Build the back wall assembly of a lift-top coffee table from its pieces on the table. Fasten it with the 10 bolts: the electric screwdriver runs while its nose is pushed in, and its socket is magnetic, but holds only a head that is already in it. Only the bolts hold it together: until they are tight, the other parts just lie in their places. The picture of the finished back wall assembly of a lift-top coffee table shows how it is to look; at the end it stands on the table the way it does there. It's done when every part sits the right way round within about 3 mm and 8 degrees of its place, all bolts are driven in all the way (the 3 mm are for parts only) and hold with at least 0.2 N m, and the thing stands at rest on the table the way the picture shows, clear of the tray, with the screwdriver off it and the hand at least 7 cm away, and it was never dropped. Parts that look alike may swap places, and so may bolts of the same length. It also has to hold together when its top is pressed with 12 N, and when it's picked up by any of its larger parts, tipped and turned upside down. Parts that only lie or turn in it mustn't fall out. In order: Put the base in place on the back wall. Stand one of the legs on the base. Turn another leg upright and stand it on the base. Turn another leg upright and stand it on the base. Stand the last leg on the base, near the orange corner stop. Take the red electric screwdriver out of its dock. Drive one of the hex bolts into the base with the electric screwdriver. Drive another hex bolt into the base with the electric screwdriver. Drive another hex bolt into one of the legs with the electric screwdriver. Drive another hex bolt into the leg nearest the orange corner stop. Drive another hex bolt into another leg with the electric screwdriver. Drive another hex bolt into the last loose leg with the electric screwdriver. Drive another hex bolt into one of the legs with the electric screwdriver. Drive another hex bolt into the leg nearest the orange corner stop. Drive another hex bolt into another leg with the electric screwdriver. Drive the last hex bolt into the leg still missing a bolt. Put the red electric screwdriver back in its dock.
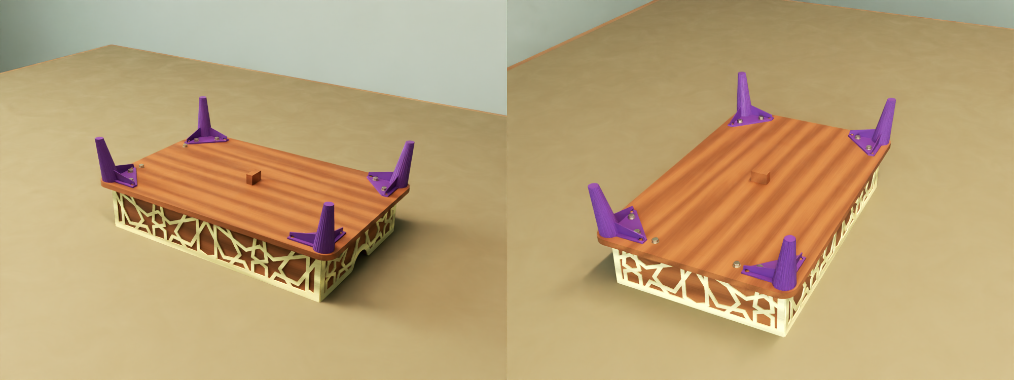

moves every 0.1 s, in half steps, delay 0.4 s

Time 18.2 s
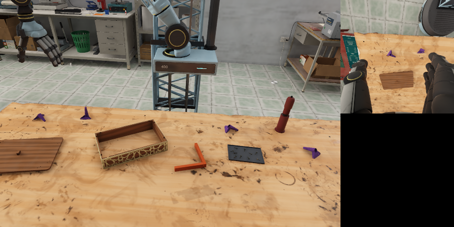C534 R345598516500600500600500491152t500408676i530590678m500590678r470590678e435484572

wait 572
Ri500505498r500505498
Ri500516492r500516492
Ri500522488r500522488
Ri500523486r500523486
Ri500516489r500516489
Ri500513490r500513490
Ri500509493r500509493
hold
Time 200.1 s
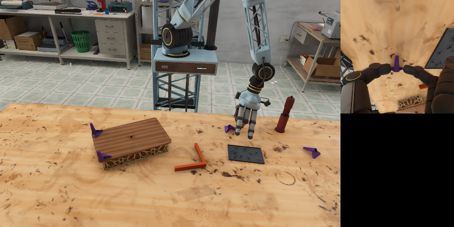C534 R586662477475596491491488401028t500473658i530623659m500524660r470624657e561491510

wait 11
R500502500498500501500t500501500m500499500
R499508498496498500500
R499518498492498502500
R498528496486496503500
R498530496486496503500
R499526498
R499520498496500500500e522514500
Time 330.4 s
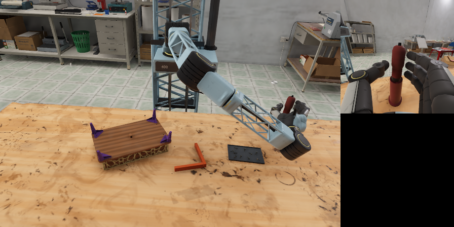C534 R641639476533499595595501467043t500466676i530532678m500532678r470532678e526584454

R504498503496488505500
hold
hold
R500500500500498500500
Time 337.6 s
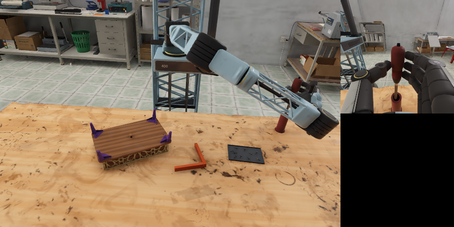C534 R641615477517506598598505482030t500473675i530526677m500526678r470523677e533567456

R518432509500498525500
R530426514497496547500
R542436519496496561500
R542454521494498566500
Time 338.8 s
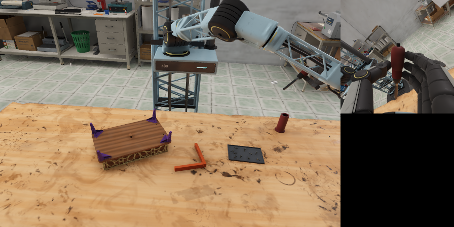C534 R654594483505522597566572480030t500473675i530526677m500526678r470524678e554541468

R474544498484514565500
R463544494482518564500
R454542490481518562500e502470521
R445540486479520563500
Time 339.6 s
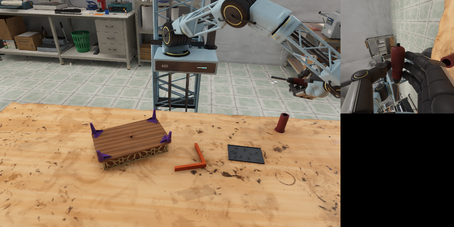C534 R648610485494540591478589459030t500473675i530526677m500526678r470524678e565531478

R408512476478528557500
R406504475477530555500
R412500478479528547500
R424494484482524539500
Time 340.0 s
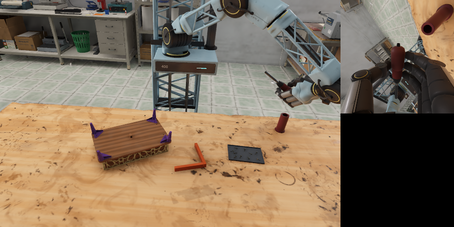C534 R634618480490550586436563456030t500473675i530526677m500526678r470524678e564523482

R443494489487516527500
R463494494491510518500
R481494499496504509500
hold
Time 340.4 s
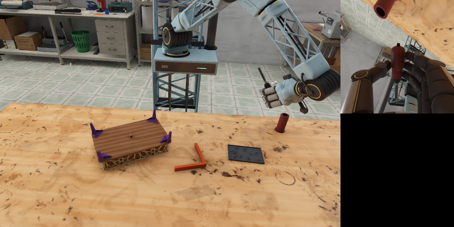C534 R615620475488558581410527467030t500473675i530526677m500526678r470524678e560512488

hold
hold
hold
R498498501
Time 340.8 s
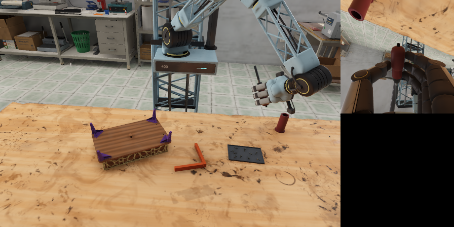C534 R606619474487561578404512474030t500473675i530526677m500526678r470524678e558506491

hold
hold
hold
hold
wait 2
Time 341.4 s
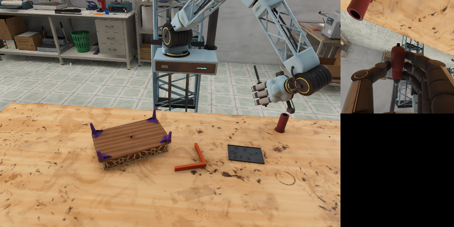C534 R606619474486561578404512474030t500473675i530526677m500526678r470524678e558506491

hold
hold
hold
hold
hold
hold
hold
hold
hold
hold
hold
hold
Rt500519493
hold
hold
hold
hold
hold
hold
hold
Rm500488496
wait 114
R502498499
R505496493499496498500
R513494486495490496500
R525492483493478490500
R537492481487466484500
R547494482485454476500
R551494485485448472500
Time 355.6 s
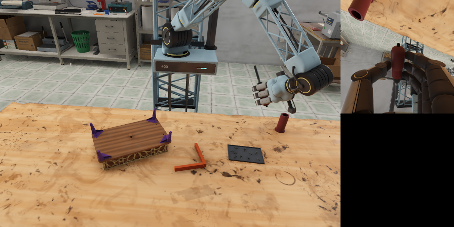C534 R607619473485562577405512472030t500473675i530526677m500526677r470524678e558507491

R552494491486442469500
R549496499489442465500
R541496510492440463500t500519494e499480519
R531498516495440464500m500488496
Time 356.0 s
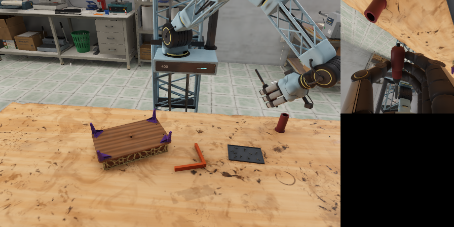C534 R614618469475571566418521447030t500473675i530526677m500526677r470524678e563507493

R522498520498440462500i500488497
R515500524504442464500t500519493i500489497
R502502526508442464500
R493504526511442465500
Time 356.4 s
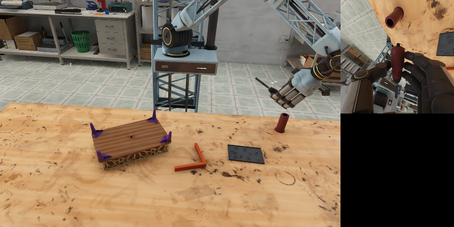C534 R623618469470581549453532418030t500473675i530525677m500526677r470524678e565506497

R483508527516442467500
R475510525520442469500
R465518519524442472500e453506470
R456524514525442474500
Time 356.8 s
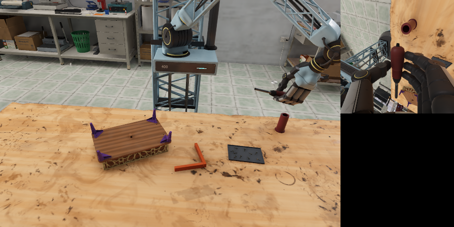C534 R626619473472587540500542409030t500473676i530525677m500526677r470524678e561500499

R449532506528442476500
R445540502530442480500
R441556495533442485500
R440570489532444488500
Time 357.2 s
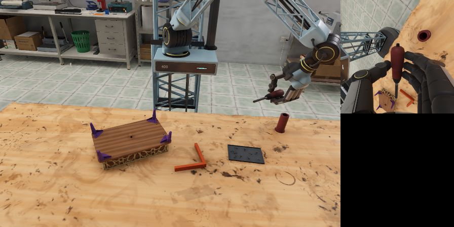C534 R620622478475587541546548425030t500473676i530525677m500526677r470524678e553499496

R448586482528452492500
R460592485521464496500
R478584489511480499500e509568457
R492566493
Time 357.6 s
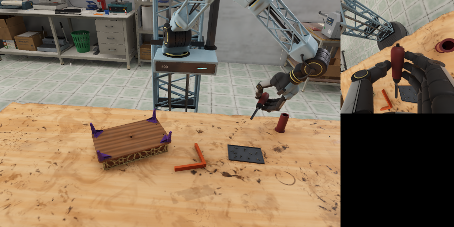C534 R608631478468582548577552462030t500473676i530525677m500526677r470524678e545506486

R498544496
R500528500
R500512500t500520493
hold
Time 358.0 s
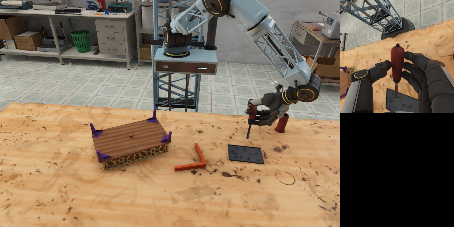C534 R601649475459577550584553487030t500473676i530525677m500526677r470524678e546521475

hold
hold
hold
hold
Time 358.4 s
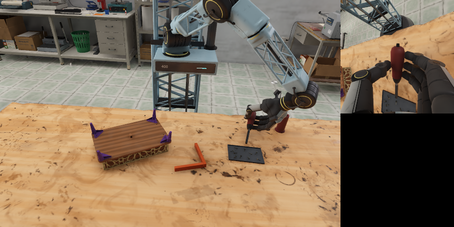C534 R601655475459577550584553487030t500473676i530525677m500526677r470524678e547526473

hold
hold
hold
hold
hold
hold
hold
hold
hold
hold
hold
hold
hold
hold
hold
hold
hold
hold
hold
hold
hold
Rt500520492
hold
hold
hold
hold
hold
hold
hold
hold
hold
hold
hold
hold
hold
Ri500490497
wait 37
R499500498
R498502496
R496504488
R495506482
R492508481
R493510486
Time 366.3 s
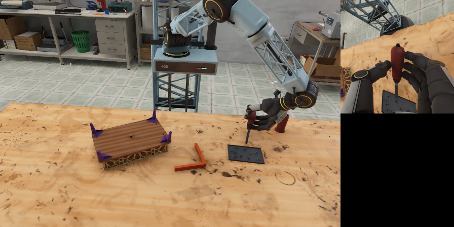C534 R601655475460577549584553486029t500473676i530525677m500526677r470524678e547526473

R495508491
R496506493
R497504495
R496502497
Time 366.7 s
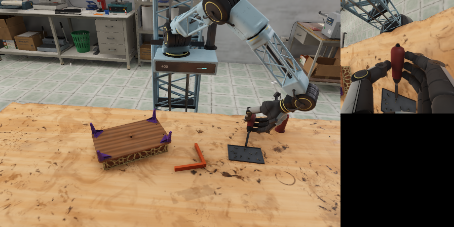C534 R600656472459577550584553487029t500473676i530525677m500526677r470524678e547528472

hold
R498500501
R500500500
hold
